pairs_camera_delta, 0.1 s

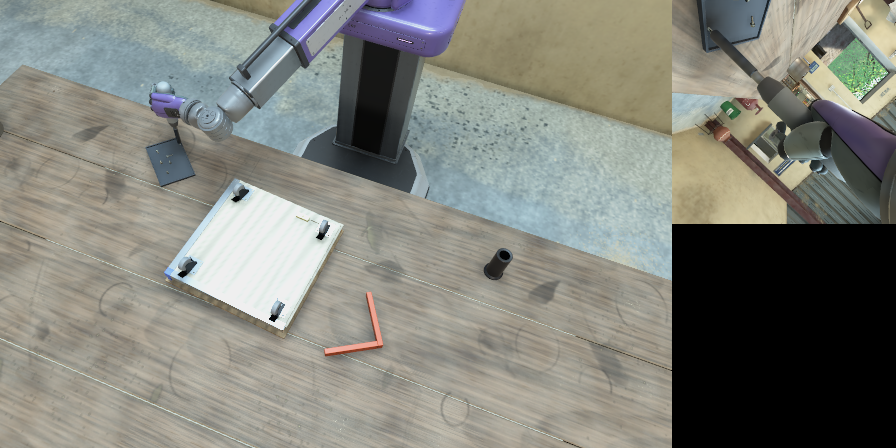R -448 -356 1314, -28 -80 53, -95 31 -4, 0, tips 35 66 101, 19 32 74, 6 29 74, -8 26 69, -19 27 70. Base. Camera 1107, 5 -53 -85

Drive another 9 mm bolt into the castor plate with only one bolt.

position x=-6 y=+1 z=-1 rotation rx=-0.2 ry=-3.1 rz=-5.1 grip=+1 thumb thumb_x=-1 thumb_y=+2 thumb_z=-1 index index_x=+1 index_y=+0 index_z=-2 middle middle_x=+0 middle_y=+0 middle_z=+1 ring ring_x=-1 ring_y=+2 ring_z=-16 little little_x=+2 little_y=-1 little_z=-20
